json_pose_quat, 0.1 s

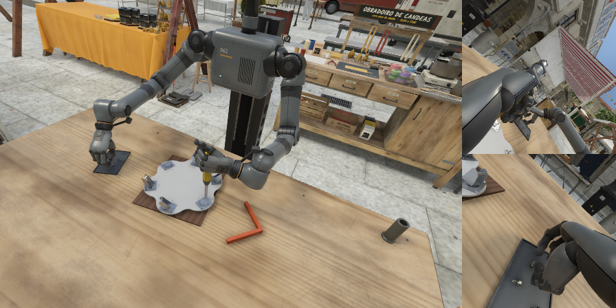R 620 -304 25, 0 7 -100, 94 35 2, 3, tips 17 33 107, 25 60 109, 6 44 74, -13 40 66. L 531 74 230, -37 -92 12, -93 35 -14, 0, tips 70 -93 79, 24 -37 70, 6 -36 68, -12 -33 65. Camera 1036 405 690, -72 -30 -63, -46 88 11
{"right": {"position": [0.620, -0.304, 0.025], "rotation": [0.022, -0.570, -0.821, -0.028], "gripper": 0.003, "thumb": [0.017, 0.033, 0.107], "index": [0.025, 0.060, 0.109], "middle": [0.006, 0.044, 0.074], "ring": [-0.013, 0.040, 0.066]}, "left": {"position": [0.531, 0.074, 0.230], "rotation": [0.587, 0.333, -0.574, 0.464], "gripper": 0.000, "thumb": [0.070, -0.093, 0.079], "index": [0.024, -0.037, 0.070], "middle": [0.006, -0.036, 0.068], "ring": [-0.012, -0.033, 0.065]}}

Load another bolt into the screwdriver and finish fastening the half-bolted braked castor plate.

{"right": {"position": [0.624, -0.303, 0.024], "rotation": [0.043, -0.461, -0.886, -0.033], "gripper": 0.002, "middle": [0.006, 0.044, 0.075]}, "left": {"position": [0.532, 0.076, 0.224], "rotation": [0.591, 0.332, -0.570, 0.465], "thumb": [0.067, -0.095, 0.079], "index": [0.024, -0.039, 0.065], "middle": [0.006, -0.038, 0.062], "ring": [-0.012, -0.036, 0.059]}}
